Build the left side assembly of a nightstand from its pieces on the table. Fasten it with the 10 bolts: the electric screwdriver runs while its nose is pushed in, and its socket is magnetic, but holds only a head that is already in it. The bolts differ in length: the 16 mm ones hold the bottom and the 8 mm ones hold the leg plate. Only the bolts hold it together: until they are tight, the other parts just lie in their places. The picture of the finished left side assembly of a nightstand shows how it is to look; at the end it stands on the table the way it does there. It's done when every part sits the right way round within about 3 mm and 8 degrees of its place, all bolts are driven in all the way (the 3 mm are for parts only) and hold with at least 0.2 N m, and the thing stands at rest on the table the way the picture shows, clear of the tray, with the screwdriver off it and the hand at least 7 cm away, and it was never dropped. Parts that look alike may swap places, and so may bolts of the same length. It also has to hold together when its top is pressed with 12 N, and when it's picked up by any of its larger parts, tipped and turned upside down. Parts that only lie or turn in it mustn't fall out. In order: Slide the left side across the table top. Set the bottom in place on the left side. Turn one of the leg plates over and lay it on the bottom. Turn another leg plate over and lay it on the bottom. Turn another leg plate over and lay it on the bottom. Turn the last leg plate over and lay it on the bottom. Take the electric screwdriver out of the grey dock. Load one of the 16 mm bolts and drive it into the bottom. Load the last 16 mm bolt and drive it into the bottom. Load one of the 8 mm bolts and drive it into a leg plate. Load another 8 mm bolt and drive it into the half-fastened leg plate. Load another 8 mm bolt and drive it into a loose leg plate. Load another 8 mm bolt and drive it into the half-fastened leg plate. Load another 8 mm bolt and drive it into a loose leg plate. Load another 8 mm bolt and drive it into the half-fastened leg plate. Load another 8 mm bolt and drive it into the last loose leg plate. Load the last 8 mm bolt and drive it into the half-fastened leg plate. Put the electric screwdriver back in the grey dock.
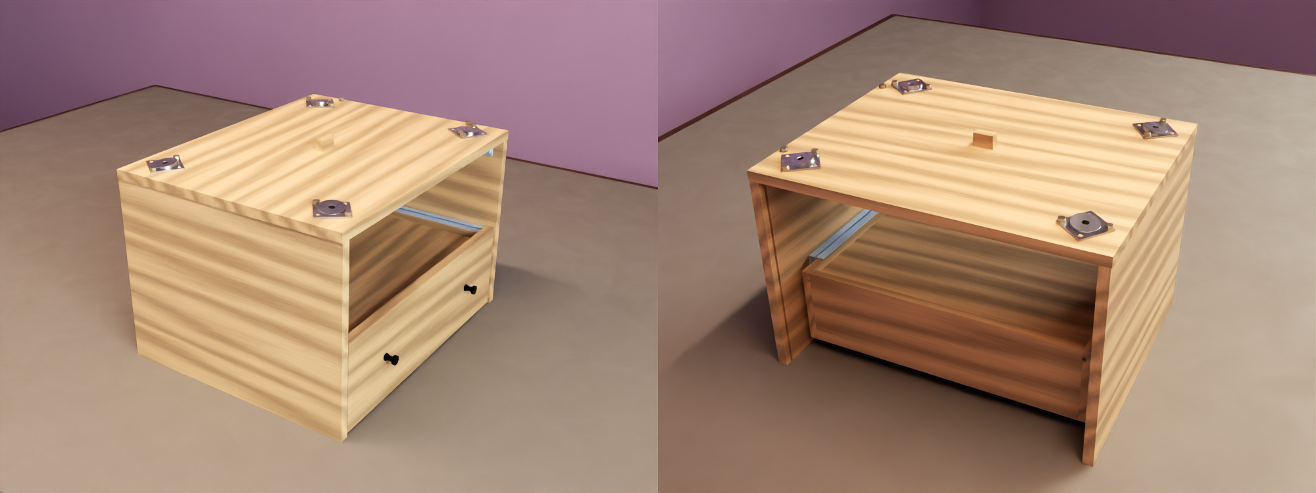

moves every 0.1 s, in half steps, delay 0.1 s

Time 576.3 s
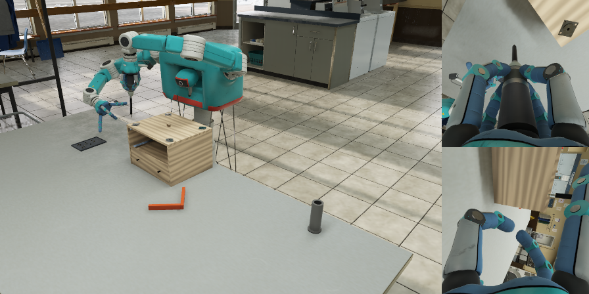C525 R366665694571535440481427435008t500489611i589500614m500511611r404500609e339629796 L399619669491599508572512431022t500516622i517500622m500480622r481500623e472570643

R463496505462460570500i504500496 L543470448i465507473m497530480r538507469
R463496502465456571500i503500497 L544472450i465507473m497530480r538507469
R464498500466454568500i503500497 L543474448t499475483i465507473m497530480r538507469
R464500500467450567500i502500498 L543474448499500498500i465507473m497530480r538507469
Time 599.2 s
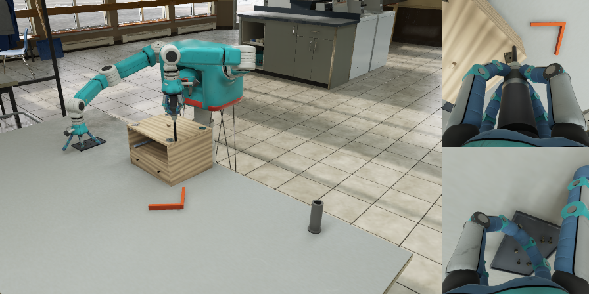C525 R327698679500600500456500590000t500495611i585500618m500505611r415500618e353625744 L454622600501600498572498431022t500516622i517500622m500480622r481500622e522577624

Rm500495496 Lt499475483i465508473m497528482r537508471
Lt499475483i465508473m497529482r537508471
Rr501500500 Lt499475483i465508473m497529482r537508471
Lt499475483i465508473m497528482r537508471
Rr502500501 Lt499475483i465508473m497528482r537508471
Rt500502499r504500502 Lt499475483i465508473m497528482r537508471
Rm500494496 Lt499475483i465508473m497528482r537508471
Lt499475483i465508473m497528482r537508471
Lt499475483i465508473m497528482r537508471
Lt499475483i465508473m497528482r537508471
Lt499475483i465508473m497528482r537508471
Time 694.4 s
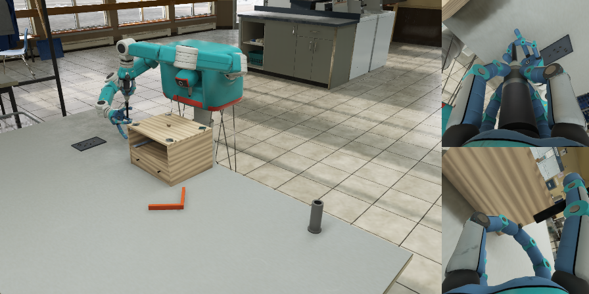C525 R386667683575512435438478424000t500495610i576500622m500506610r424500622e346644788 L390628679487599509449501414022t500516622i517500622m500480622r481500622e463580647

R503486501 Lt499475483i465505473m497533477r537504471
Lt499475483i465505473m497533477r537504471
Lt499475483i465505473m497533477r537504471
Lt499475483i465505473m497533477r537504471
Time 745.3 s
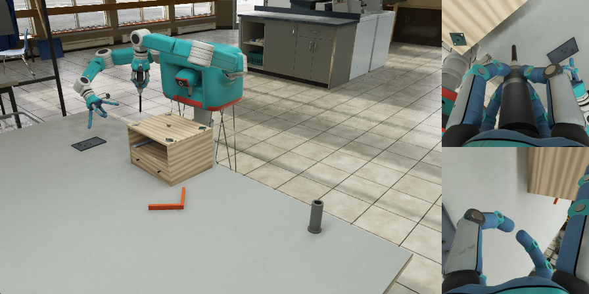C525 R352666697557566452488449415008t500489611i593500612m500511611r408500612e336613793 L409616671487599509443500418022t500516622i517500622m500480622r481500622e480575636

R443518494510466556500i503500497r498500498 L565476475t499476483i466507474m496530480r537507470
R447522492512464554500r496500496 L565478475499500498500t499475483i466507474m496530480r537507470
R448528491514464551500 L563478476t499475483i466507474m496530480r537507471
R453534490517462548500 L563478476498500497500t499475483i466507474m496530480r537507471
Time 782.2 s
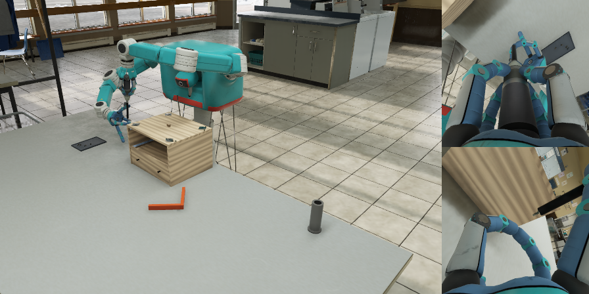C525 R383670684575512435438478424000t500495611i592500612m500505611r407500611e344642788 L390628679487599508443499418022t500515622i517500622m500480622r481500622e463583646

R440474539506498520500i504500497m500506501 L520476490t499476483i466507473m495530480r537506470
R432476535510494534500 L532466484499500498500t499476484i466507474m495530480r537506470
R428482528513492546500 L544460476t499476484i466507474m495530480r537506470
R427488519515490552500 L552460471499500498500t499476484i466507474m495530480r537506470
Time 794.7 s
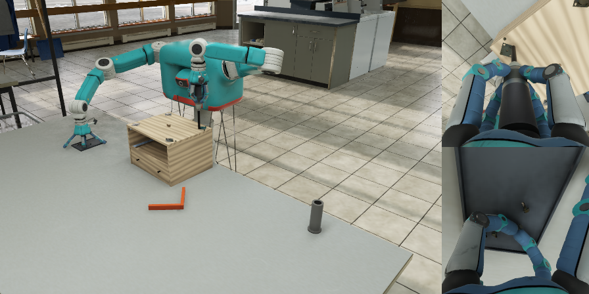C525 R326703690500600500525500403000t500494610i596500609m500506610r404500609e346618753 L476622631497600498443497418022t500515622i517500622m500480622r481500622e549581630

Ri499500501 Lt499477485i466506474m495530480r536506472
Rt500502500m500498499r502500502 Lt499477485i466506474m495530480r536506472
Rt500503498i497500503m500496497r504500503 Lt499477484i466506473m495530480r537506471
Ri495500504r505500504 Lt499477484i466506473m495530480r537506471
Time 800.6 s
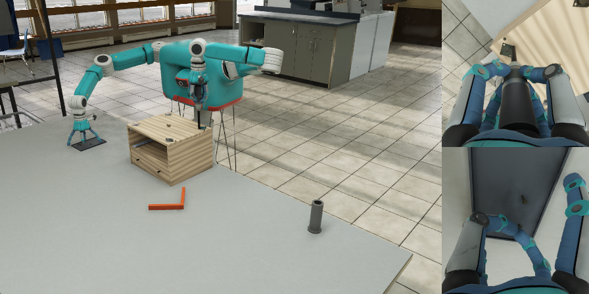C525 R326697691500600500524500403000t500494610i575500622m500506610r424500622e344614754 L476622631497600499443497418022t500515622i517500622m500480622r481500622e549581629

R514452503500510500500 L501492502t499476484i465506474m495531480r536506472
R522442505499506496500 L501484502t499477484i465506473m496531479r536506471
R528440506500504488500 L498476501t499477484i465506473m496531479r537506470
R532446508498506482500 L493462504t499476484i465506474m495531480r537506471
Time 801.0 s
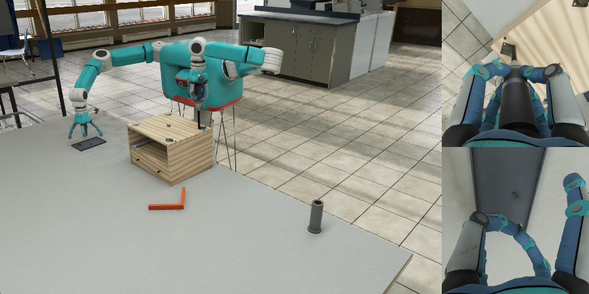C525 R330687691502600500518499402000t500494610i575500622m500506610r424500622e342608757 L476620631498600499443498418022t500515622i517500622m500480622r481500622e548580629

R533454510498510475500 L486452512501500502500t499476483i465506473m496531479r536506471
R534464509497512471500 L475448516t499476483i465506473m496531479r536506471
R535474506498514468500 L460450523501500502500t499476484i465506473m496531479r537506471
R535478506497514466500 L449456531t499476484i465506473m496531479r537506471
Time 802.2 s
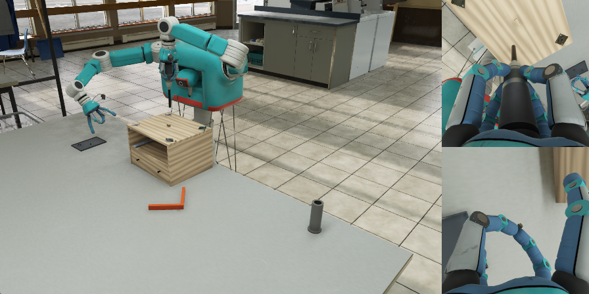C525 R353672693561577482488486402000t500495610i576500622m500506610r424500622e338612771 L444603649494600503445499416022t500515622i517500622m500480622r481500622e512573626

R537494502488514470500 L432498542502498503500t499476484i465506473m496531479r537506471
R539496501488516470500 L430502543t499476484i465506473m496531479r537506471
R536496500487518473500 L429506542502500503500t499476483i465506473m496531479r536506471
R534496501488520474500 L431508540502500503500t499476483i465506473m496531479r536506471
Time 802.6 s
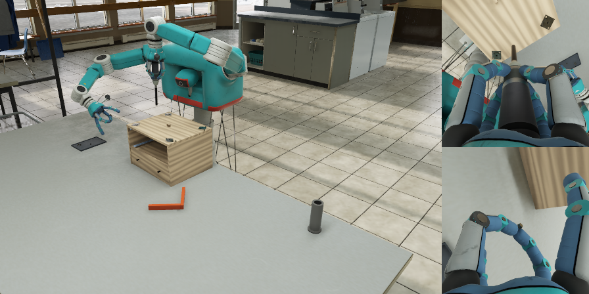C525 R361671693574559468473482405000t500495610i576500622m500506610r424500622e337618778 L428603658492600504446500416022t500515622i517500622m500480622r481500622e497572630

R535498499486522475500 L431510540502498503500t499476483i465506473m496531479r536506471
R534498497485524477500 L434514541502498503500t499476484i465506473m496531479r537505471
R531498499486524478500 L434520541502498503500t499476484i465506473m496531479r537505471
R532498498487522480500 L437524539502498503500t499476483i465506473m496531479r536506471
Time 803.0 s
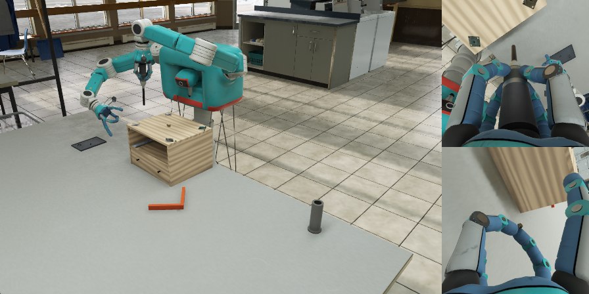C525 R369671692576539448452480415000t500495610i576500622m500506610r424500622e338626787 L411607667490599506447500415022t500515622i517500622m500480622r481500622e482573635

R536500493484516479500 L439530538t499476483i465506473m496531479r536506471
R542500487483510478500 L442536536502498503500t499476483i465506473m496531479r536506471
R546502479484506479500 L448542534t499476483i465506473m496531479r537505471
R547502474486504485500 L456548528t499476483i465506473m496531479r537505471
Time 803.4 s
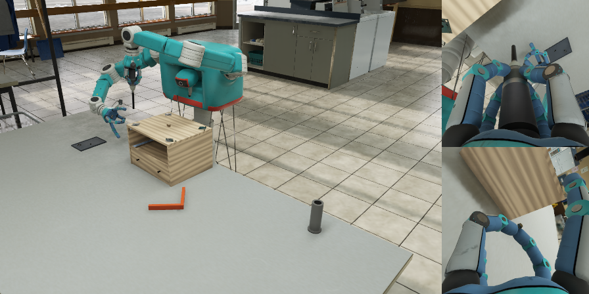C525 R376671690575523437441479422000t500495610i576500622m500506610r424500622e341635792 L399614674489599508448501415022t500515622i517500622m500480622r481500622e470576642

R542502473492502491500 L468548521501500502500t499476483i465506473m496531479r536505471
R533500478497500495500 L478542514t499476483i465506473m496531479r536505471
R523500485e510518486 L488530508t499476483i465506473m496531479r537505471
R513498491 L496514505499498503500t499476483i465506473m496531479r537505471
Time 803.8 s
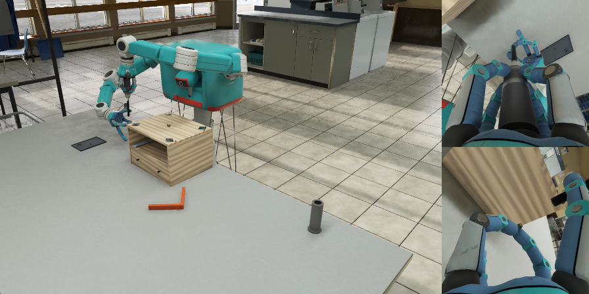C525 R385672684575512435438479424000t500495610i576500622m500506610r424500622e345643788 L391626679488599509448501414022t500515622i517500622m500480622r481500622e463582646

L501502504t499476483i465506473m496531479r537505471
Lt499476483i465506473m496531479r536505471
Lt499476483i465506473m496531479r536505471
Lt499476483i465506473m496531479r537505471
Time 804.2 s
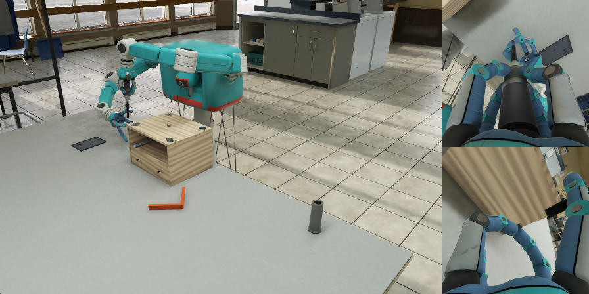C525 R386672683575513435438479424000t500495610i576500622m500506610r424500622e346644787 L390628680487599508449501414022t500515622i517500622m500480622r481500622e463583646

Lt499476483i465506473m496531479r537505471
Lt499476483i465506473m496531479r537505471
Lt499476483i465506473m496531479r536505471
Lt499476483i465506473m496531479r536505471
Lt499476483i465506473m496531479r537505471
Lt499476484i465506473m496531479r537505471
Lt499476483i465506473m496531479r537505471
Lt499476483i465506473m496531479r536505471
Lt499476483i465506473m496531479r536505471
Lt499476483i465506473m496531479r537505471
Lt499476483i465506473m496531479r537505471
Lt499476483i465506473m496531479r537505471
Lt499476483i465506473m496531479r536505471
Lt499476483i465506473m496531479r536505471
Lt499476483i465506473m496531479r537505471
Lt499476484i465506473m496531479r537505471
Lt499476483i465506473m496531479r537505471
Lt499476483i465506473m496531479r536505471
Lt499476483i465506473m496531479r536505471
Lt499476483i465506473m496531479r537505471
Lt499476484i465506473m496531479r537505471
Lt499476483i465506473m496531479r537505471
Lt499476483i465506473m496531479r536505471
Lt499476483i465506473m496531479r536505471
Lt499476483i465506473m496531479r537505471
Lt499476484i465506473m496531479r537505471
Lt499476483i465506473m496531479r537505471
Lt499476483i465506473m496531479r536505471
Lt499476483i465505473m496531479r536505471
Lt499476483i465505473m496531479r537505471
Lt499476484i465505473m496531479r537505471
Lt499476484i465505473m496531479r536505471
Lt499476483i465505473m496531479r536505471
Lt499476483i465505473m496531479r537505471
Lt499476483i465505473m496531479r537505471
Lt499476483i465505473m496531479r536505471
R501494502 Lt499476483i465505473m496531479r536505471
R504488502 Lt499476484i465505473m496531479r537505471
R504478502 Lt499476484i465505473m496531479r537505471
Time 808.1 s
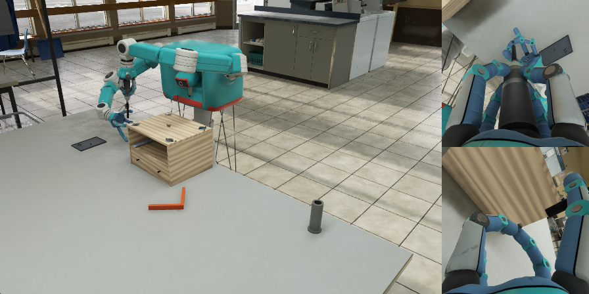C525 R386672683575513435438479424000t500495610i576500622m500506610r424500622e346644787 L390628679487599508449501414022t500515622i517500622m500480622r481500622e463583646

R503470501 Lt499476483i465505473m496531479r536505471
R503466501 Lt499476483i465505473m496531479r536505471
R503474501 Lt499476483i465505473m496531479r537505471
R503484501 Lt499476484i465505473m496531479r537505471
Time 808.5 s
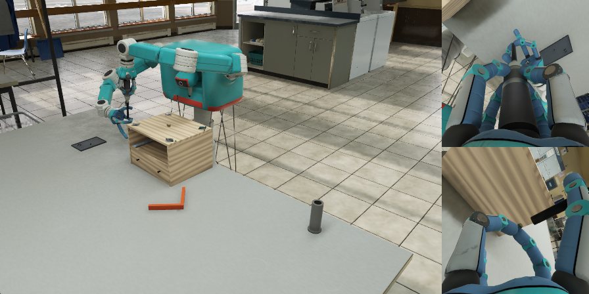C525 R387667683575513435438479424000t500495610i576500622m500506610r424500622e344641788 L390628679487599508449501414022t500515622i517500622m500480622r481500622e463583646

R501490502 Lt499476483i465505473m496531479r536505471
Lt499476483i465505473m496531479r536505471
Lt499476483i465505473m496531479r537505471
Lt499476484i465505473m496531479r537505471
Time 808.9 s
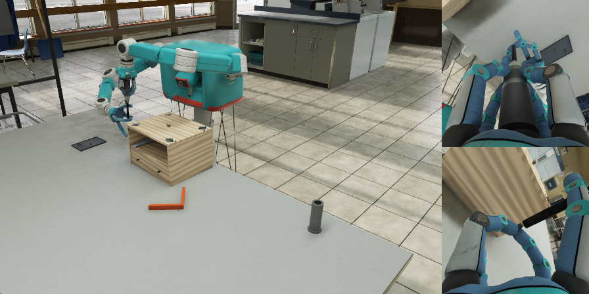C525 R387665683575513435438479424000t500495610i576500622m500506610r424500622e344640788 L390628679487599508449501414022t500515622i517500622m500480622r481500622e463583646

Lt499476483i465505473m496531479r536505471
Lt499476483i465505473m496531479r536505471
Lt499476483i465505473m496531479r537505471
Lt499476484i465505473m496531479r537505471
Lt499476483i465505473m496531479r536505471
Lt499476483i465505473m496531479r536505471
Lt499476483i465505473m496531479r537505471
R503494501 Lt499476484i465505473m496531479r537505471
R503490501 Lt499476483i465505473m496531479r536505471
Lt499476483i465505473m496531479r536505471
R500492500 Lt499476483i465505473m496531479r537505471
R500492500 Lt499476484i465505473m496531479r537505471
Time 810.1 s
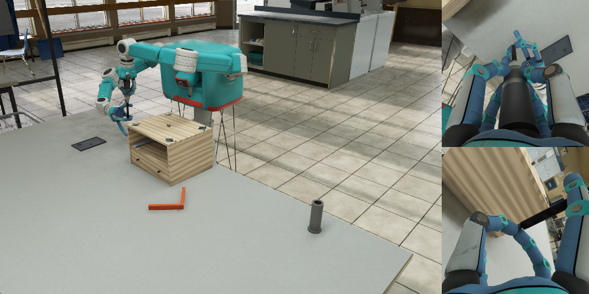C525 R387664683575513435438479424000t500495610i576500622m500506610r424500622e343640788 L390628679487599508449501414022t500515622i517500622m500480622r481500622e463583646

R500492500 Lt499476484i465505473m496531479r537505471
R502492499 Lt499476483i465505473m496531479r536505471
R502492499 Lt499476483i465505473m496531479r536505471
L501496502502488499500t499476484i465505473m496531479r537505471
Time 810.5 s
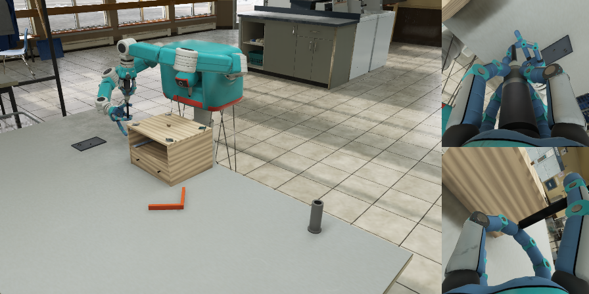C525 R387664682575513435438479424000t500494610i576500622m500506610r424500622e343639787 L390628679487599508449501414022t500515622i517500622m500480622r481500622e463583646

R501494502 L501496502505470497500t499476484i465505473m496531479r537505471
L501496502507450496500t499476484i465505473m496531479r537505471
L503494501507434493500t499476484i465505473m496531479r537505471
L504494502507424493500t499476484i465505473m496531479r537505471
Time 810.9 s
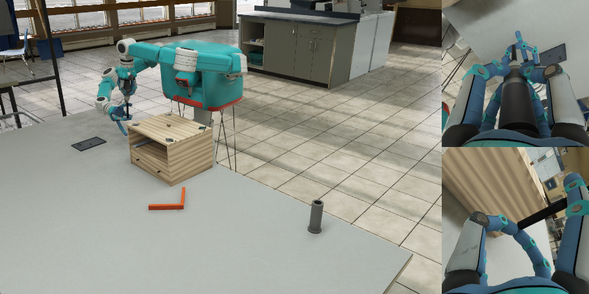C525 R387663682575513435438479424000t500494610i576500622m500506610r424500622e343639787 L390628679487599508468504405022t500515622i517500622m500480622r482500622e463583647

Rm500494495 L502496503507422493500t499476484i465505473m496531479r536505472
L501496502507422493500t499476484i465505473m496531479r536505472
L501494502510422493500t499476483i465505473m496531479r537505471
L501494502508426495500t499476483i465505473m496531479r537505470
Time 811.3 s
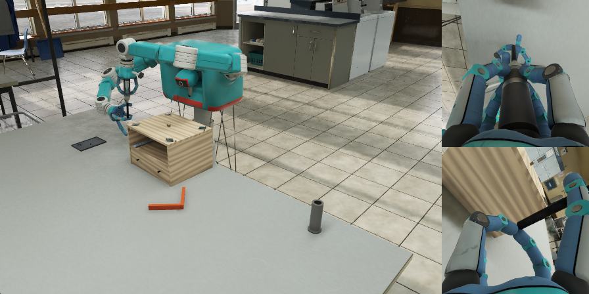C525 R387663682575513435438479424000t500494610i576500622m500506610r424500622e343639787 L390628679489599507526509404022t500515622i517500622m500480622r481500622e463580648

R501494502 L501494502506432494500t499476484i465505473m496531479r537505471
R501494502 L502494503506446494500t499476484i465505473m496531479r537505471
L501496502503464498500t499476484i465505473m496531479r537505471
L501496502502480499500t499476484i465505473m496531479r536505472
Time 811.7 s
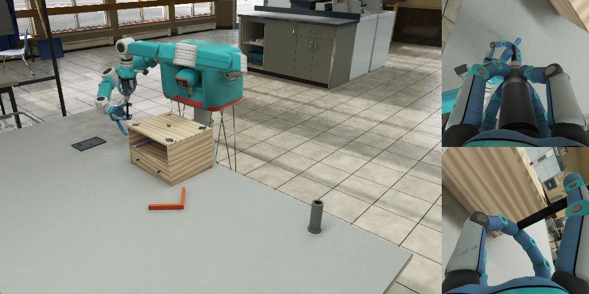C525 R387663682575513435438479424000t500494610i576500622m500506610r424500622e343639787 L390628680490599507566511426022t500515622i517500622m500480622r482500622e463578649

Lt499476484i465505473m496531479r537505471
Lt499476484i465505473m496531479r537505471
Lt499476484i465505473m496531479r537505471
Lt499476484i465505473m496531479r536505472
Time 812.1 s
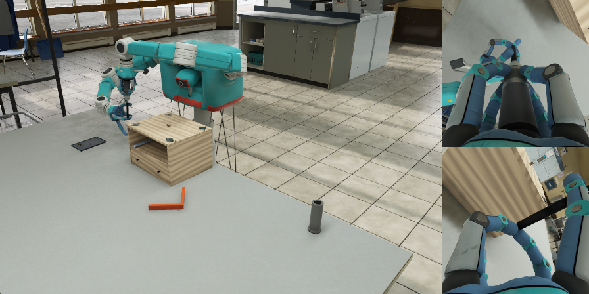C525 R387663682575513435438479424000t500494610i576500622m500506610r424500622e343639787 L390628680491599507575511435022t500515622i517500622m500480622r482500622e462578649

Lt499476484i465505473m496531479r536505471
Rt500503499m500494496 Lt499476484i465505473m496531479r537505471
Rt500502499m500495497 Lt499476484i465505473m496531479r537505471
Ri502500499m500496497r498500499 Lt499476484i465505473m496531479r537505471
Ri504500499m500498499r496500498 Lt499476484i465505473m496531479r536505472
Ri505500498r495500497 Lt499476484i465505473m496531479r536505472
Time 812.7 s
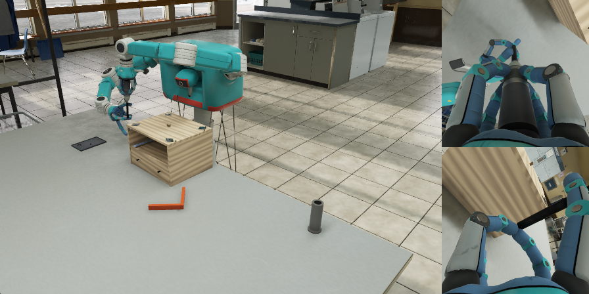C525 R387663682575513435438479424000t500495610i576500622m500504609r424500622e343639787 L390628679491599506575511435022t500515622i517500622m500480622r481500622e462578649

R501500502i504500498r495500497 Lt499476484i465505473m496531479r536505472
R501506502i504500498r496500498 Lt499476484i465505473m496531479r536505472
R501518502i504500498m500499499r496500498 Lt499476484i465505473m496531479r536505472
R501528504i503500498 Lt499476484i465505473m496531479r536505472
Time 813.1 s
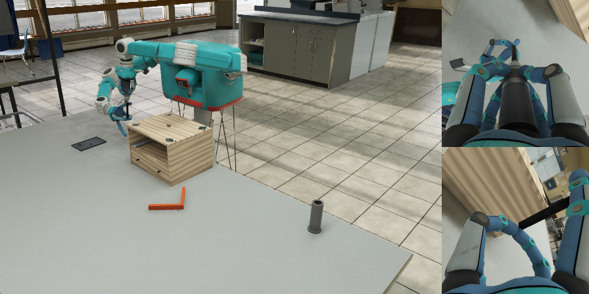C525 R387664682575513435438479424000t500495610i581500619m500504609r419500619e343639787 L390628680491599506575511435022t500515622i517500622m500480622r481500622e462578649

R499530506i502500498r498500499 Lt499476483i465505473m496531479r537505471
R499524506r498500499 Lt499476483i465505473m496531479r537505471
R499512503i502500499r498500499 Lt499476483i465505473m496531479r537505471
R501502502 Lt499476484i465505473m496531479r536505472
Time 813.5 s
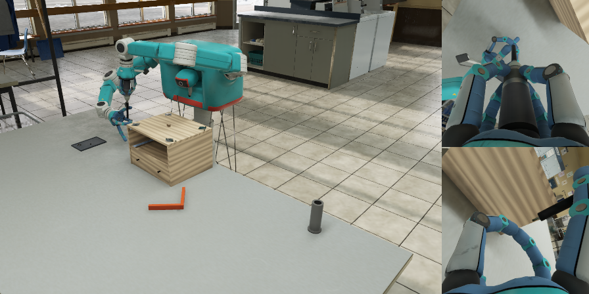C525 R386670683575513435438479424000t500495610i584500617m500505609r416500617e345643787 L390628680491599507575512435022t500515622i517500622m500480622r481500622e462578649

Lt499476484i465505473m496531479r536505472
Lt499476483i465505473m496531479r537505471
Lt499476483i465505473m496531479r537505471
Lt499476483i465505473m496531479r537505471
Rm500499500 Lt499476484i465505473m496531479r536505472
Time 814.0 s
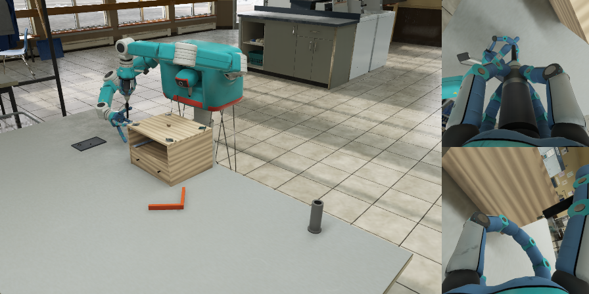C525 R386671683575513435438479424000t500495610i586500617m500505609r414500617e345643787 L390628680490599507575512435022t500515622i517500622m500480622r481500622e463578649

Lt499476484i465505473m496531479r536505472
Ri500500499r499500499 Lt499476483i465505473m496531479r537505471
Rm500498499 Lt499476483i465505473m496531479r537505471
Lt499476484i465505473m496531479r537505472
Lt499476484i465505473m496531479r536505472
Ri501500500 Lt499476484i465505473m496531479r536505472
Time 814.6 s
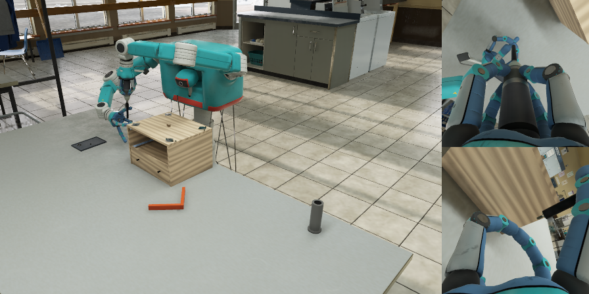C525 R386671683575513435438479424000t500495610i585500616m500504610r414500616e345643787 L390628680490599507575512435022t500515622i517500622m500480622r481500622e463578649

Lt499476483i465505473m496531479r537505471
Lt499476483i465505473m496531479r537505471
Lt499476483i465505473m496531479r537505471
Lt499476483i465505473m496531479r537505471
Lt499476483i465505473m496531479r537505471
Lt499476484i465505473m496531479r537505472
Lt499476484i465505473m496531479r537505472
Lt499476483i465505473m496531479r537505471
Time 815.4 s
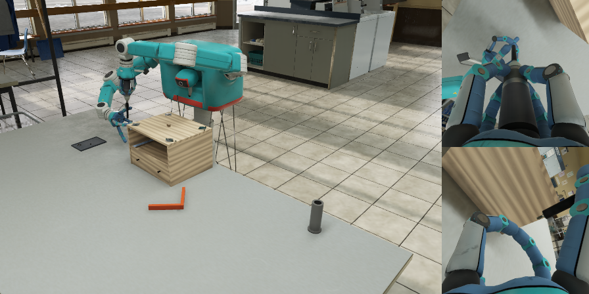C525 R386671683575513435438479424000t500495610i586500616m500504610r413500616e345643787 L390628680490599507575512435022t500515622i517500622m500480622r481500622e463578649

Lt499476484i465505473m496531479r537505471
Lt499476484i465505473m496531479r537505471
Lt499476483i465505473m496531479r537505471
Lt499476483i465505473m496531479r537505471
Lt499476484i465505473m496531479r537505471
Lt499476484i465505473m496531479r537505471
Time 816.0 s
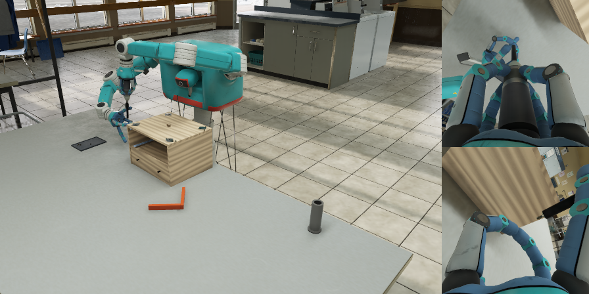C525 R386671683575513435438479424000t500495610i586500616m500504610r413500616e345643787 L390628680490599507575512435022t500515622i517500622m500480622r481500622e463578649

Lt499476484i465505473m496531479r537505471
Lt499476483i465505473m496531479r537505471
Lt499476483i465505473m496531479r537505471
Lt499476484i465505473m496531479r537505471
Lt499476484i465505473m496531479r537505471
Lt499476484i465505473m496531479r537505471
Lt499476483i465505473m496531479r537505471
Lt499476483i465505473m496531479r537505471
Lt499476484i465505473m496531479r537505471
Lt499476484i465505473m496531479r537505471
Lt499476484i465505473m496531479r537505471
Lt499476483i465505473m496531479r537505471
Lt499476483i465505473m496531479r537505471
Lt499476484i465505473m496531479r537505471
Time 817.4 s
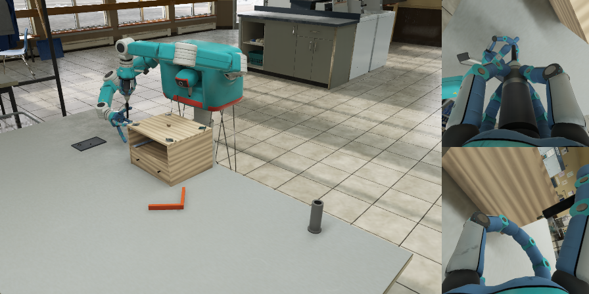C525 R386671683575513435438479424000t500495610i586500616m500504610r413500616e345643787 L390628680490599507575512435022t500515622i517500622m500480622r481500622e463578649

Lt499476484i465505473m496531479r537505471
Lt499476484i465505473m496531479r537505471
Lt499476484i465505473m496531479r537505471
Lt499476484i465505473m496531479r537505471
Lt499476484i465505473m496531479r537505471
Lt499476484i465505473m496531479r537505471
Lt499476484i465505473m496531479r537505471
R494494506 Lt499476484i465505473m496531479r537505471
R487490513498500501500 Lt499476484i465505473m496531479r537505471
R476482523497500502500t500499500i502500498m500501500r498500499 L503494501500502500500t499476484i465505473m496531479r537505471
R466478529496498505500t500496501i507500495m500504501r493500495 L504494502498508501500t499476484i465505473m496531479r537505471
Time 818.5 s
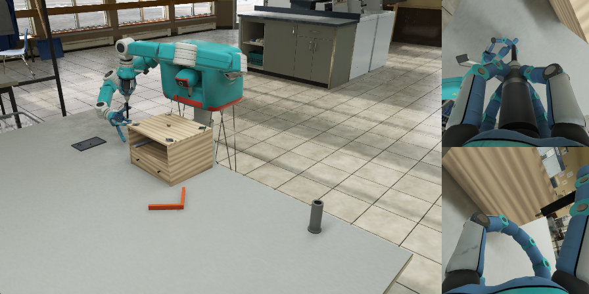C525 R385671684575513435438478424000t500495610i586500616m500504610r413500616e345643788 L390628680490599507575512435022t500515622i517500622m500480622r481500622e463578649

R457476533488496518500t500494501i509500493m500506501r492500494 L507490503497522502500t499476484i465505473m496531479r537505471
R454476535479494533500m500506501r493500494 L510486501497540502500t499476484i465505473m496531479r537505471
R459478532468488550500i504500496 L514484500494564502500t499476484i465505473m496531479r537505471
R461482525458482563500i502500498 L518482502491580504500t499476484i465505473m496531479r537505471
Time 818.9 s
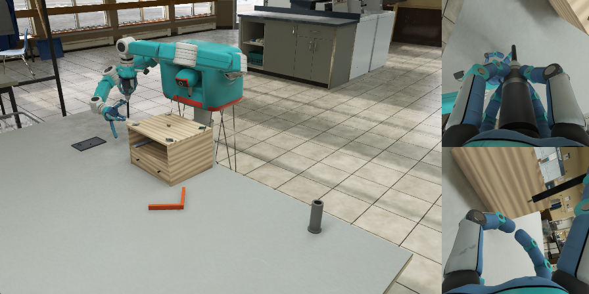C525 R377667690575515436442468425004t500491611i593500611m500508610r407500611e342637795 L391627680490599507566511426022t500515622i517500622m500480622r481500622e463578648

R467486519453478571500 L520480501491588504500t499476484i465505473m496531479r537505471
R470490517453474574500 L522478500491592504500t499476484i465505473m496531479r537505471
R471490514453468574500e496486505 L523478502491594504500t499476484i465505473m496531479r537505471
R470492512453464571500 L522478505492596503500t499476484i465505473m496531479r537505471
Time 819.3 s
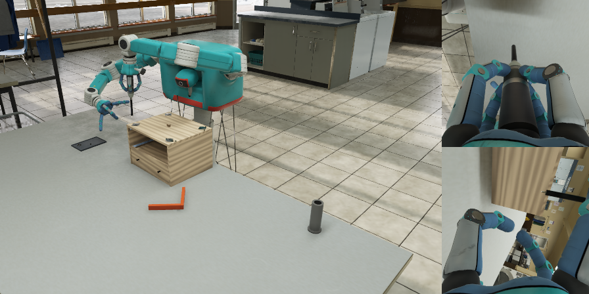C525 R369665695572532439479425437009t500489611i596500608m500511611r404500608e340631798 L395624679492600506512507401022t500515622i517500622m500480622r481500622e465578646

R469494511455462570500 L521480503492596503500t499476483i465505472m496531478r537505470
R468496509456458572500 L522480500492594503500t499476483i465505472m496531478r537505470
R469496508457454569500 L522480500492594503500t499476484i465505473m496531479r537505471
R471498507460450567500 L523480502492594503500t499476484i465505473m496531479r537505471
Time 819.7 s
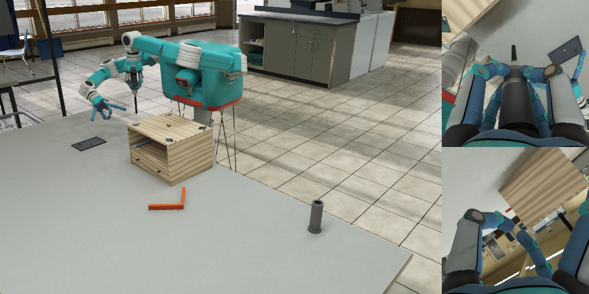C525 R361665698566551445545415474009t500489611i596500608m500511611r404500608e339629798 L400620680494600505437500422022t500515622i517500622m500480622r481500622e467578644

R471500507463446565500 L523480502492594503500t499476484i465505473m496531479r537505471
R472500504463444565500 L523478502491594501500t499476484i465505473m496531479r537505471
R472504504466440561500 L523480502493594500500t499476484i465505473m496531479r537505471
R472506504467436560500 L524482504494596502500t499476484i465505473m496531479r537505471
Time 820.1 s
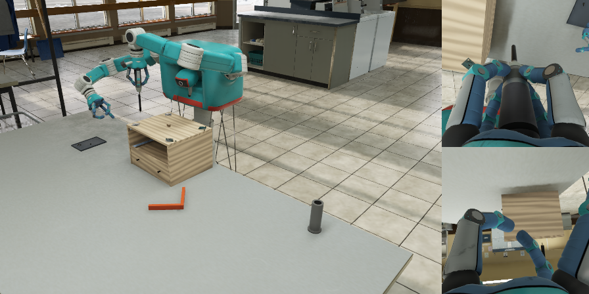C525 R354666699557567452582446522009t500489611i596500608m500511611r404500608e339626796 L404617679495600503402495482022t500515622i517500622m500480622r481500622e469579643

R472506504471434557500 L523482502496594501500t499476484i465505473m496531479r537505471e512496492
R473506503472432556500 L524480501494594499500t499476484i465505473m496531479r537505471e513486494
R475510502476428554500 L523480502493596500500t499476484i465505473m496531479r537505471e514484496
R474512500479426552500 L523482502494596502500t499476484i465505473m496532479r537505471e517478496
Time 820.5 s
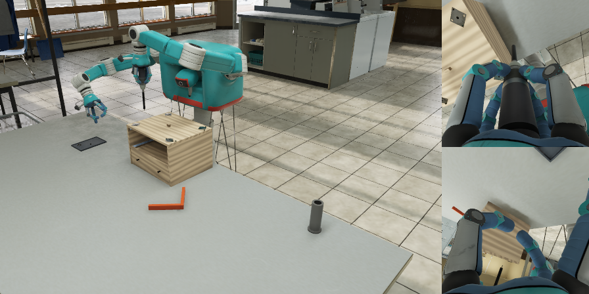C525 R347668700546580461572492569009t500489611i596500608m500511611r404500608e338625792 L409614679497600502414496551022t500515622i517500622m500480622r481500622e471578641

R474516500481424548500 L523484502496594501500t499476484i465505473m496532479r537505471
R476512499483420547500 L523482502496594501500t499476484i465505473m496531479r537505471e516484495
R477516498486418545500 L524484504496594498500t499476484i465505473m496531479r537505471e516484495
R479518497489418541500 L525482502496594498500t499476484i465505473m496532479r537505471e514488496
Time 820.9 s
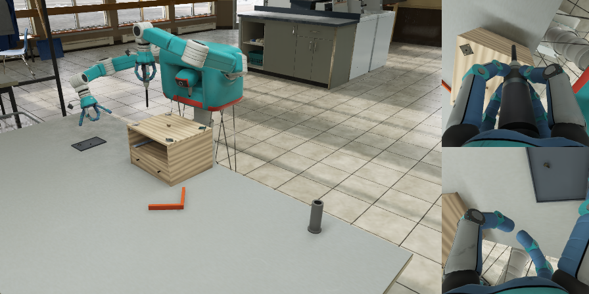C525 R341672700534590472519522596009t500489611i596500608m500511611r404500608e338624786 L414612679497600500468499595022t500515622i517500622m500480622r481500622e474575640

R481520496492416539500 L525486502496594498500t499476484i465505473m496532479r537505471e517486496
R482522498495414537500 L525486502496596498500t499476484i465505473m496532479r537505471
R482520498499414534500 L525484502497596499500t499476484i465505473m496532479r537505471e518484495
R484526498503414529500 L525488502496594498500t499476484i465505473m496532479r537505471
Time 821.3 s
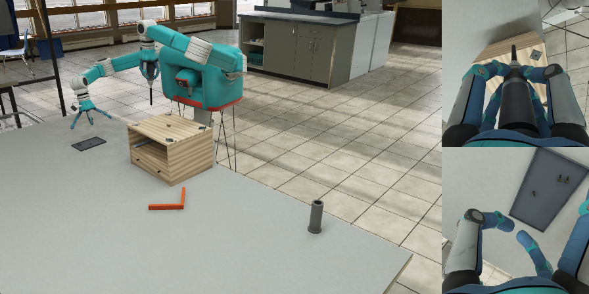C525 R335677699520597484452524585009t500489611i596500608m500511611r404500608e338623779 L419609680498600499538501592022t500515622i517500622m500480622r481500622e477572639

R486530497506414527500 L527490501496594498500t499476483i465505472m496532478r537505470e517488494
R489536498506418524500 L525496502498594497500t499476484i465505473m496532479r537505471e519490492
R492538498506434517500 L527496501498594497500t499476484i465505473m496532479r537505471
R493538500506450513500 L525498502498596497500t499476484i465505473m496532479r537505471e514500493
